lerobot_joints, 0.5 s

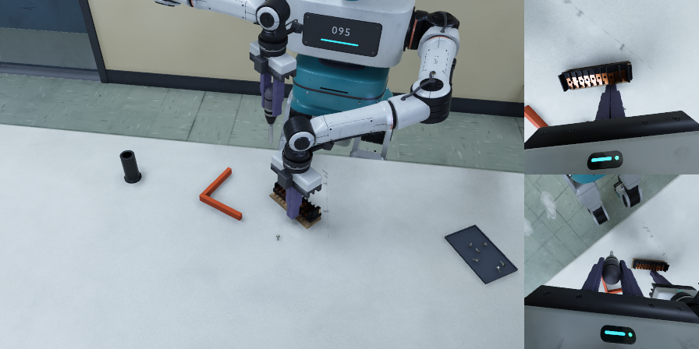R joints 120 39 -96 123 -63 89 117, 330 -129 201, 0 0 -100, 58 82 0, 35. L joints 90 5 -99 68 -87 81 -149, 516 -10 28, 1 0 -100, 53 85 0, 0. Torso joints 267. Base. Camera 1307 172 961, -67 -23 -70, -32 95 0
{"right_j1.pos": 120.5, "right_j2.pos": 39.4, "right_j3.pos": -96.4, "right_j4.pos": 122.5, "right_j5.pos": -62.9, "right_j6.pos": 89.1, "right_j7.pos": 116.6, "right_grip.pos": 28, "left_j1.pos": 90.0, "left_j2.pos": 4.7, "left_j3.pos": -98.9, "left_j4.pos": 67.7, "left_j5.pos": -86.9, "left_j6.pos": 81.5, "left_j7.pos": -149.2, "left_grip.pos": 0, "t1.pos": 266.9, "forward.pos": 0.0, "left.pos": 0.0, "turn_left.pos": 0.0}

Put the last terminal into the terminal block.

{"right_j1.pos": 120.5, "right_j2.pos": 39.4, "right_j3.pos": -96.4, "right_j4.pos": 122.5, "right_j5.pos": -62.8, "right_j6.pos": 89.2, "right_j7.pos": 116.6, "right_grip.pos": 20, "left_j1.pos": 89.6, "left_j2.pos": 4.8, "left_j3.pos": -99.1, "left_j4.pos": 68.0, "left_j5.pos": -87.2, "left_j6.pos": 81.0, "left_j7.pos": -148.9, "left_grip.pos": 0, "t1.pos": 267.0, "forward.pos": 0.0, "left.pos": 0.0, "turn_left.pos": 0.0}
